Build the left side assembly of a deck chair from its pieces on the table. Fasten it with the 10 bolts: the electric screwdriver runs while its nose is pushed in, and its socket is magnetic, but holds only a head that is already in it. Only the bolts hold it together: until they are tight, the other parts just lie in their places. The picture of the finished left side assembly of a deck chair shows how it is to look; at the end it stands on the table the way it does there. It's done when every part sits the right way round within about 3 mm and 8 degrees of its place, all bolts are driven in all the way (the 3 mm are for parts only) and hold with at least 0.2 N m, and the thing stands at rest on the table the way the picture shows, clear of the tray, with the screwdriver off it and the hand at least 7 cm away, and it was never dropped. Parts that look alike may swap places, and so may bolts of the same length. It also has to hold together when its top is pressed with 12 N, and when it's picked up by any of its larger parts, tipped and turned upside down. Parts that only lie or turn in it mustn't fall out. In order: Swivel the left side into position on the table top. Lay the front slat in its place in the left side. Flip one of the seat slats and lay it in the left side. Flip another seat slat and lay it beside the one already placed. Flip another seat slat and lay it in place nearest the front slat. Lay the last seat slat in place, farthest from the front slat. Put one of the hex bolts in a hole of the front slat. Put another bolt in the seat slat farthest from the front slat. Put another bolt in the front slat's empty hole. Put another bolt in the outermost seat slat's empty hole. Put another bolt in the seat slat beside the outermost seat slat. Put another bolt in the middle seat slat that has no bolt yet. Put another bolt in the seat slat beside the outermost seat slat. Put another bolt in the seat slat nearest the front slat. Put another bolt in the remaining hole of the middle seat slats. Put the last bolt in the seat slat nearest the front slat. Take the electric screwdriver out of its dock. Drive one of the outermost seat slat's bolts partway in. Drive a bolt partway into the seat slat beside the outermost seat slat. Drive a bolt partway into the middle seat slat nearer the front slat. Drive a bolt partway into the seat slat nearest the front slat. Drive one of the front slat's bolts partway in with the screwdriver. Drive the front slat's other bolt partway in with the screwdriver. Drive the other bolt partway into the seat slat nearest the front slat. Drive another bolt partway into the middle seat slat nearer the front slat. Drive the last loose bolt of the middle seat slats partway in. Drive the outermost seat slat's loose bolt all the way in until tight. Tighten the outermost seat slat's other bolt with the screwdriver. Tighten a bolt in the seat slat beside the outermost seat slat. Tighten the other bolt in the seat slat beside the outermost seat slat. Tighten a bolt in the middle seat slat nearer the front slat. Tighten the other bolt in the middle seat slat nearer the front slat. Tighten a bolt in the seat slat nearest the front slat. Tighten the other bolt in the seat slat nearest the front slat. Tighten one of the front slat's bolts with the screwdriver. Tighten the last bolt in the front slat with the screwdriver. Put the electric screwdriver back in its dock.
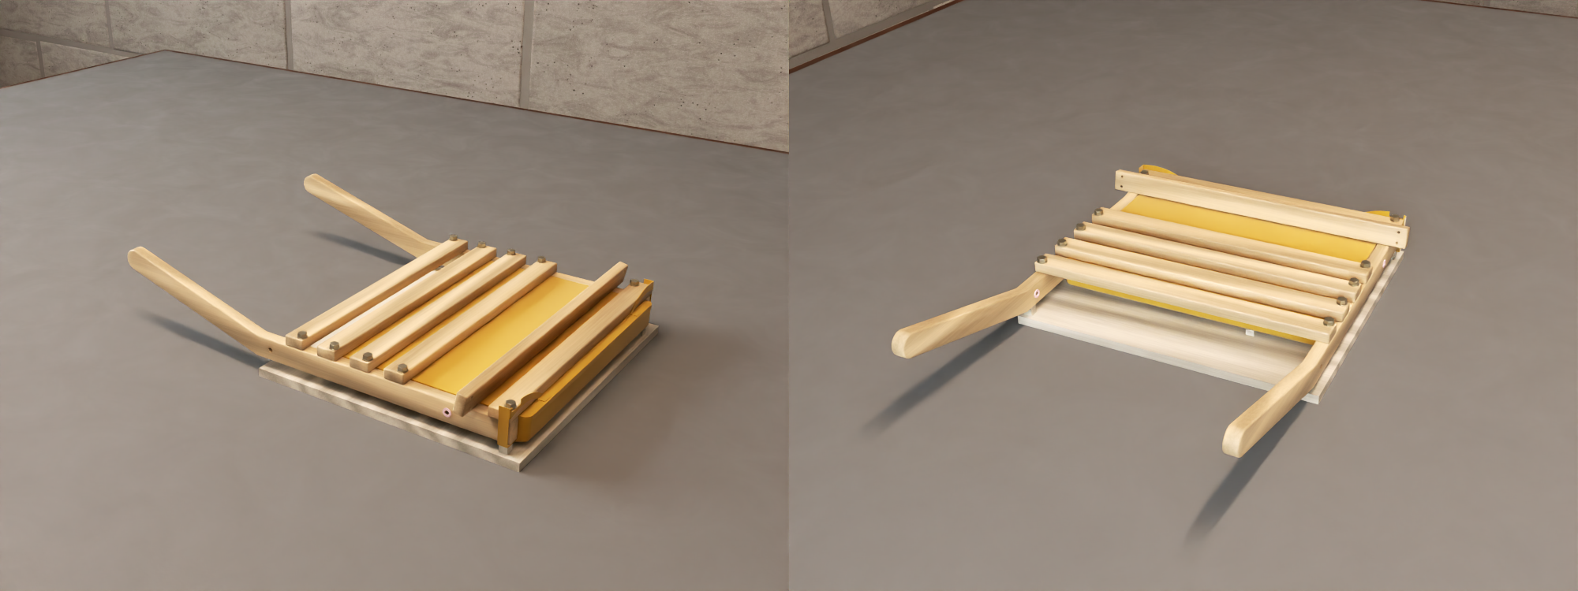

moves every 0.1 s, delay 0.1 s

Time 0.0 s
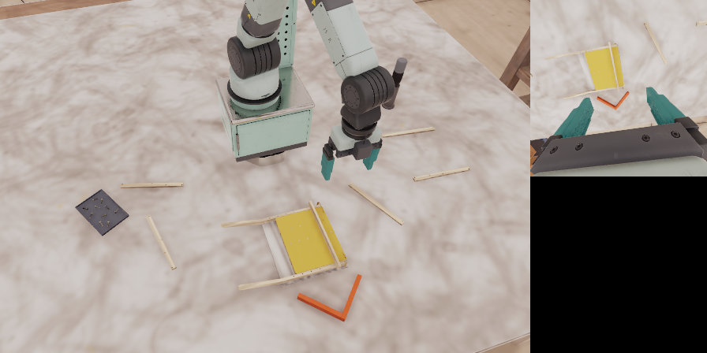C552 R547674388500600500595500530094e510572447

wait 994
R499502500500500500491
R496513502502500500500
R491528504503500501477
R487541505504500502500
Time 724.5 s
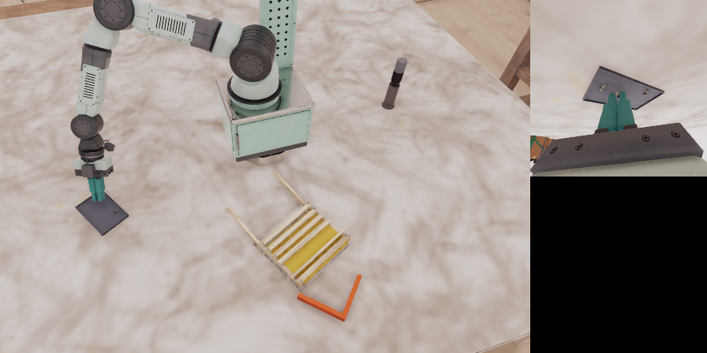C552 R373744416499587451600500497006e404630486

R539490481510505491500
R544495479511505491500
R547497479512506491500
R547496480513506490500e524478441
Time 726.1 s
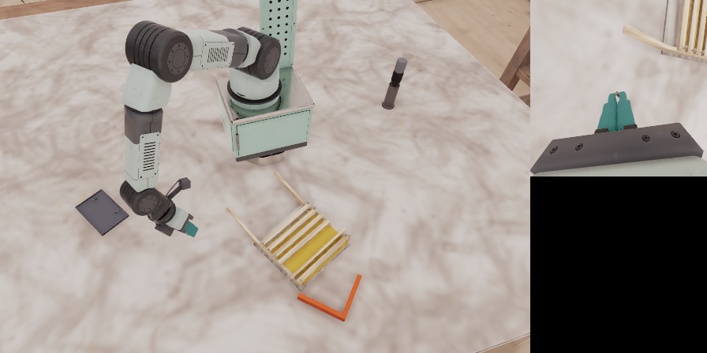C552 R452735382537591515582475449006e448611411

R546498478514506494500
R545498479514505495500
R546498480515505495500
R547497480515505495500
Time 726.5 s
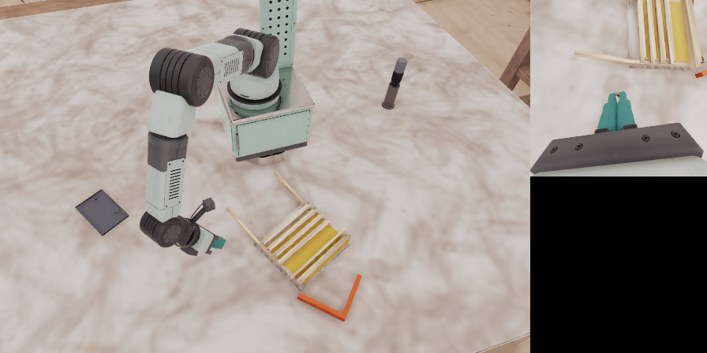C552 R475734372547581534575482437006e462621399

R546497479515505496500
R545498478515504496500
R545499480514504496500
R546499480514504496500
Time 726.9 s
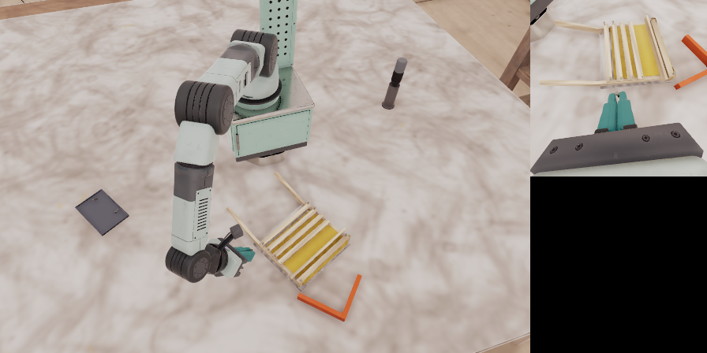C552 R493733363553571546571492430006e470631393

R532506486511503498500
R518517492506502499500
R506517497
hold
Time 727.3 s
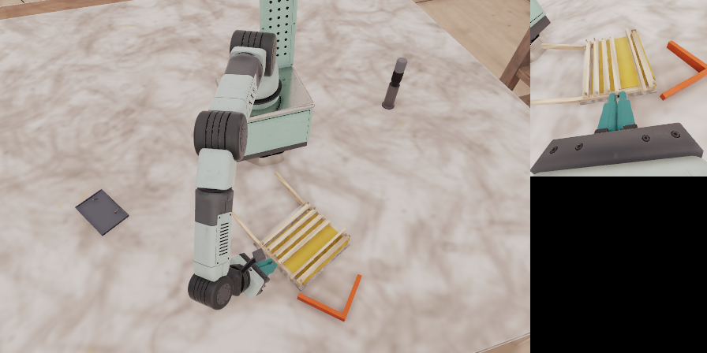C552 R505738358557562553568501427006e477647388

hold
hold
hold
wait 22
R502500501
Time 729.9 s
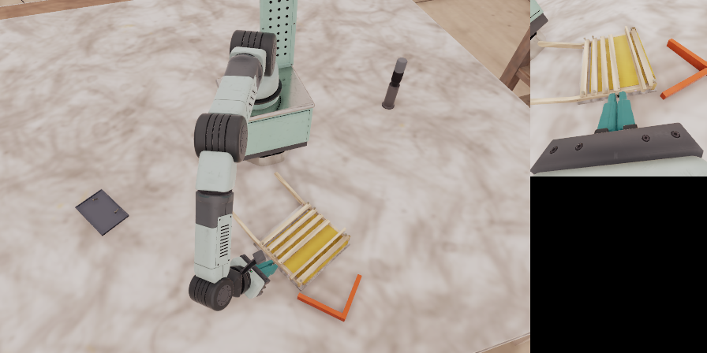C552 R505738358557563553568500427006e477647388

R508502507
R514503511
R512505510
R506506506
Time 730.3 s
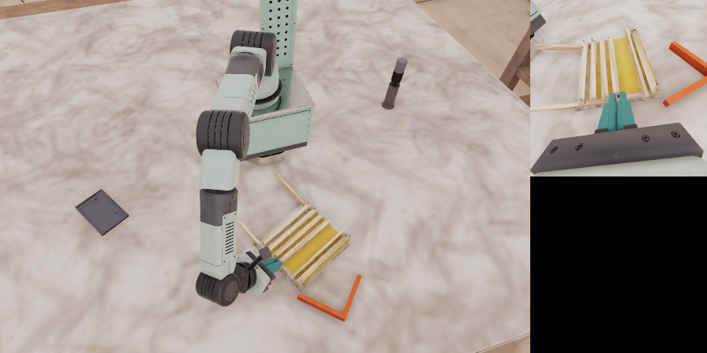C552 R509739362557563553568500427006e479645388

R503506503
R501505501
R500505500
R500503500
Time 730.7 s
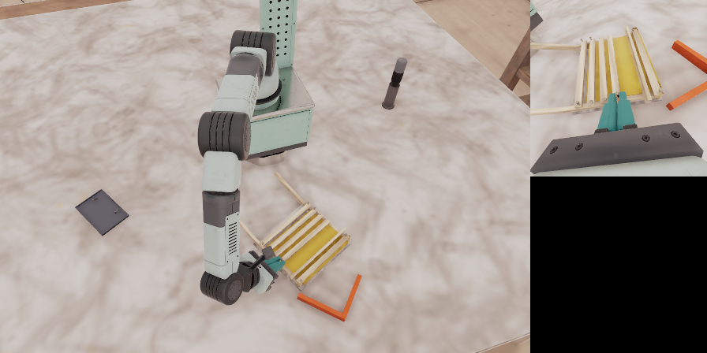C552 R510742363557563553568500427006e479646388

R500502500
R500502500
R500503500
hold
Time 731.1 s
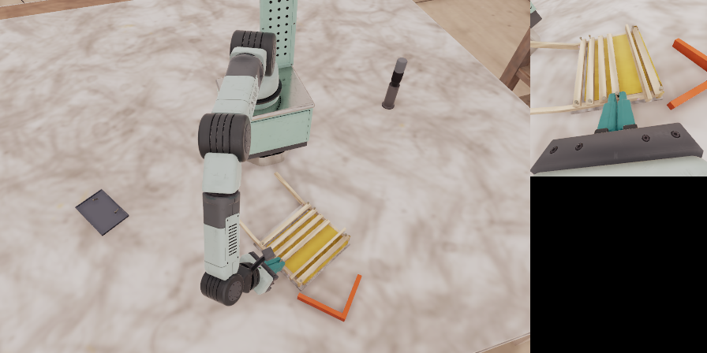C552 R510743363557563553568500427006e479647388

R500501500
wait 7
R500501500
R499501500
R499501500
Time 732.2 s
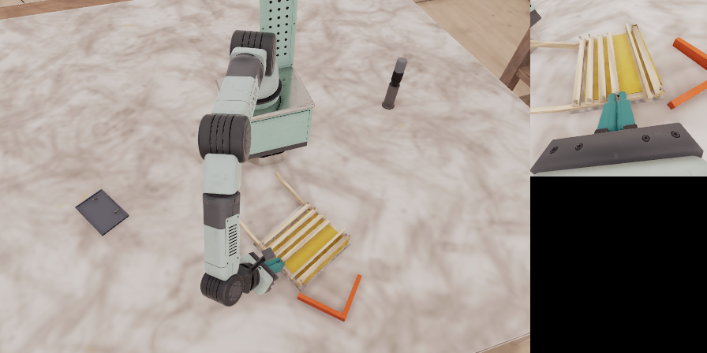C552 R510743363557563553568500427006e479647388

R499501500500500500504
R500500500
hold
hold
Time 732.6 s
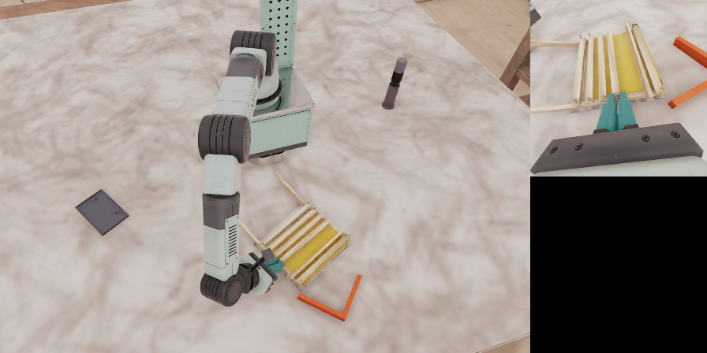C552 R510744363557563553568500427010e479648388

hold
R499497499
R498493497500500500505
R497488496
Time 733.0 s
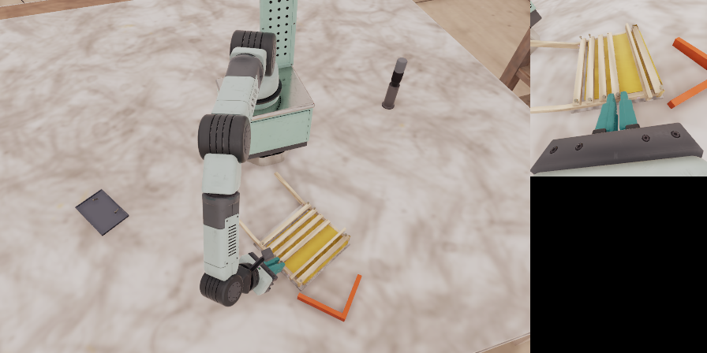C552 R510742362557563553568500427015e479647388

R497485497
R498489498
hold
hold
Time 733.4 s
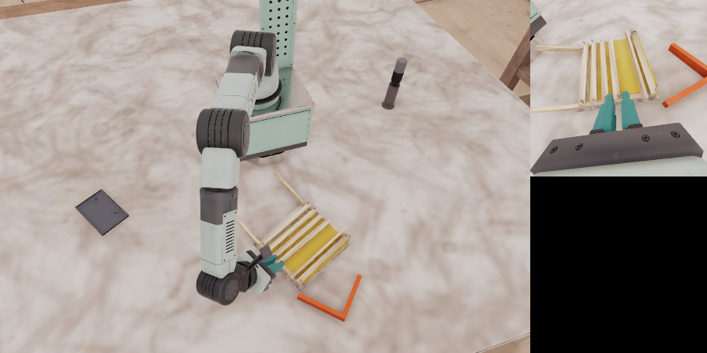C552 R509738361557563553568500427015e479644388

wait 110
R499497501
R495488503502502502500
R488483505504504505500
R479489508506507508500
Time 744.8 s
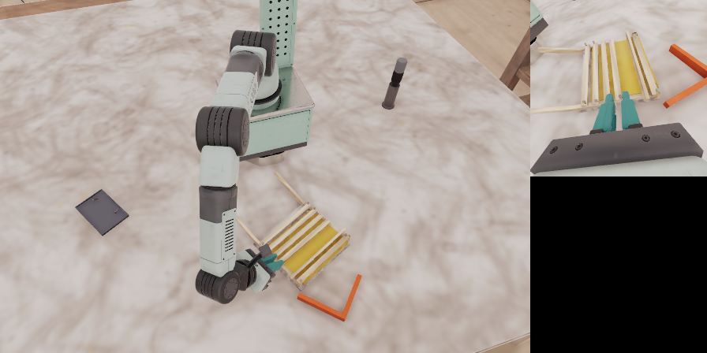C552 R507734362557563553566503425015e478639389

R473498511508509511500
R471501512509510512500
R470501512508510512500
R469502512508511512500
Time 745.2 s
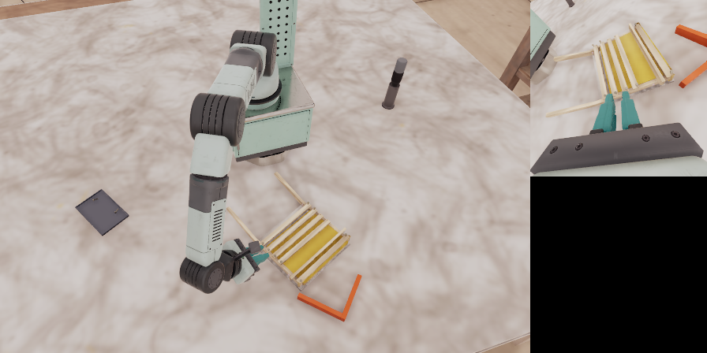C552 R497733366554565553555520419015e476636390

R470501512508511513500
R470501512509511513500
R471501511508511512500
R470502511508511512500
